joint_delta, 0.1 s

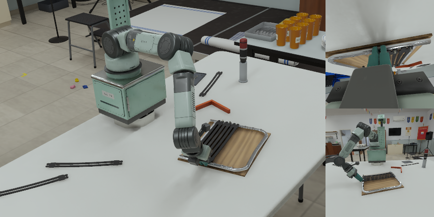R joints 6 76 -29 75 61 75 18, 496 -120 31, -14 57 -81, -97 -23 1, 6. Camera 1361 -1194 1006, -62 63 -47, 74 67 -8

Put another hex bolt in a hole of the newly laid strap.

R500500500500500500500515
